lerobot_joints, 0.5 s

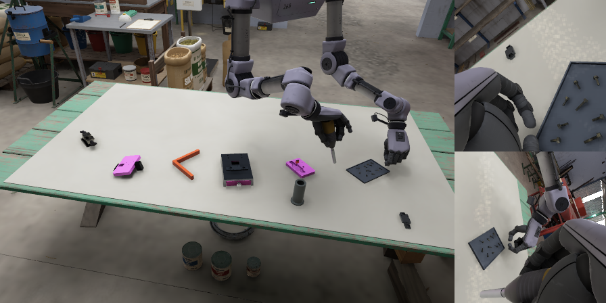R joints 1 5 117 54 -92 -90, 437 -141 239, 42 22 -88, -16 97 17, 25, tips 15 21 124, 22 63 126, 5 61 126, -11 55 122, -36 83 110. L joints 9 -3 74 25 -57 -50, 492 180 40, -1 1 -100, -76 66 1, 1, tips 16 -35 108, 22 -58 110, 5 -43 74, -11 -41 66, -27 -38 59. Torso joints 605. Base. Camera 989 -946 827, -67 47 -58, 56 83 1
{"right_j1.pos": 0.6, "right_j2.pos": 5.2, "right_j3.pos": 117.0, "right_j4.pos": 54.3, "right_j5.pos": -91.8, "right_j6.pos": -90.3, "right_grip.pos": 27, "right_thumb_x.pos": 14.6, "right_thumb_y.pos": 21.4, "right_thumb_z.pos": 124.1, "right_index_x.pos": 21.8, "right_index_y.pos": 62.8, "right_index_z.pos": 125.5, "right_middle_x.pos": 5.0, "right_middle_y.pos": 61.1, "right_middle_z.pos": 125.5, "right_ring_x.pos": -11.5, "right_ring_y.pos": 55.0, "right_ring_z.pos": 121.9, "right_little_x.pos": -35.7, "right_little_y.pos": 83.4, "right_little_z.pos": 109.9, "left_j1.pos": 9.2, "left_j2.pos": -2.6, "left_j3.pos": 73.7, "left_j4.pos": 24.5, "left_j5.pos": -56.6, "left_j6.pos": -50.1, "left_grip.pos": 1, "left_thumb_x.pos": 15.7, "left_thumb_y.pos": -34.9, "left_thumb_z.pos": 108.4, "left_index_x.pos": 21.8, "left_index_y.pos": -57.7, "left_index_z.pos": 109.7, "left_middle_x.pos": 5.0, "left_middle_y.pos": -43.4, "left_middle_z.pos": 74.1, "left_ring_x.pos": -11.3, "left_ring_y.pos": -40.5, "left_ring_z.pos": 66.5, "left_little_x.pos": -27.0, "left_little_y.pos": -37.6, "left_little_z.pos": 59.5, "t1.pos": 605.3, "forward.pos": 0.0, "left.pos": 0.0, "turn_left.pos": 0.0}

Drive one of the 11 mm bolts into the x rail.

{"right_j1.pos": 0.7, "right_j2.pos": 5.2, "right_j3.pos": 117.1, "right_j4.pos": 54.3, "right_j5.pos": -91.9, "right_j6.pos": -90.2, "right_grip.pos": 11, "right_thumb_x.pos": 19.7, "right_thumb_y.pos": 61.0, "right_thumb_z.pos": 109.2, "right_index_x.pos": 19.9, "right_index_y.pos": 37.0, "right_index_z.pos": 113.7, "right_middle_x.pos": 5.0, "right_middle_y.pos": 47.6, "right_middle_z.pos": 119.6, "right_ring_x.pos": -11.6, "right_ring_y.pos": 55.5, "right_ring_z.pos": 121.9, "right_little_x.pos": -35.9, "right_little_y.pos": 83.4, "right_little_z.pos": 109.9, "left_j1.pos": 9.4, "left_j2.pos": -2.4, "left_j3.pos": 67.6, "left_j4.pos": 27.9, "left_j5.pos": -50.4, "left_j6.pos": -53.6, "left_grip.pos": 1, "left_thumb_x.pos": 15.7, "left_thumb_y.pos": -34.6, "left_thumb_z.pos": 108.5, "left_index_x.pos": 22.2, "left_index_y.pos": -57.8, "left_index_z.pos": 109.8, "left_middle_x.pos": 5.0, "left_middle_y.pos": -43.4, "left_middle_z.pos": 73.8, "left_ring_x.pos": -11.4, "left_ring_y.pos": -40.5, "left_ring_z.pos": 66.6, "left_little_x.pos": -27.1, "left_little_y.pos": -37.6, "left_little_z.pos": 59.2, "t1.pos": 605.4, "forward.pos": -0.1, "left.pos": -0.2, "turn_left.pos": 0.0}
